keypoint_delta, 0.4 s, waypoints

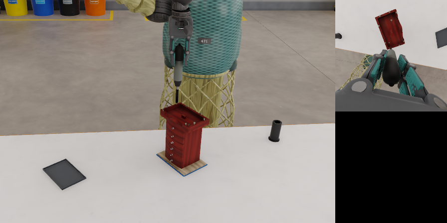R 54 463 1229, 0 100 -1, -100 -1 -4, 30. Base. Camera 854, 1 49 87, 100 -3 0

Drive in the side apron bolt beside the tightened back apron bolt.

R500505500470499499530499502 B500500500
